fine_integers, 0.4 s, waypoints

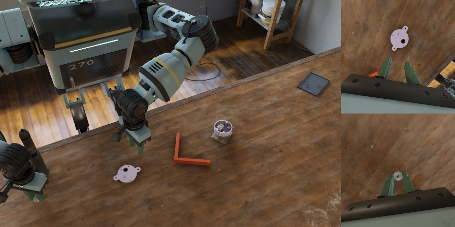R 482 -336 802, -1 1 -100, -62 -78 0, 24. L 486 14 871, -1 -3 -100, -97 -26 1, 36. Base. Camera 1136 -179 1727, -62 31 -72, 44 90 1
48239,-33586,80185,-29637,10291,183,2426,48614,1414,87123,24704,-18986,158,3607,0,0,0

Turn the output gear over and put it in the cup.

48242,-33536,95422,-29637,10302,217,0,48612,1419,87131,24694,-18984,138,3607,0,16,0
